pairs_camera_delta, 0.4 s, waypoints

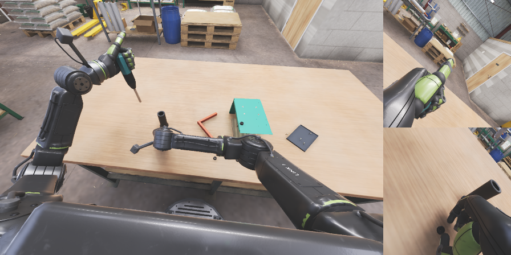R -149 83 660, 0 59 81, -39 -74 54, 10, tips 18 29 107, 18 65 108, 6 43 73, -10 40 66, -21 39 59. L -183 -261 479, 92 -23 32, 38 74 -56, 0, tips 65 -96 80, 22 -36 65, 5 -34 70, -11 -34 72, -28 -40 76. Base. Head 6 54. Camera 1357, 0 -59 -81

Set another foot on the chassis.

R: position x=-2 y=+12 z=+16 rotation rx=+0.1 ry=-0.1 rz=+0.0 grip=+1 thumb thumb_x=+0 thumb_y=+1 thumb_z=+0 index index_x=+0 index_y=+1 index_z=+0 middle middle_x=+0 middle_y=+0 middle_z=+0 ring ring_x=+0 ring_y=+0 ring_z=+0 little little_x=+0 little_y=+0 little_z=+0 | L: position x=+0 y=+0 z=-1 rotation rx=-0.2 ry=-0.4 rz=+0.3 thumb thumb_x=+0 thumb_y=+0 thumb_z=+0 index index_x=+0 index_y=-1 index_z=-3 middle middle_x=+0 middle_y=-2 middle_z=-7 ring ring_x=+0 ring_y=-1 ring_z=-5 little little_x=+0 little_y=+0 little_z=-2 | base forward=+0 left=+0 turn_left=+0.0
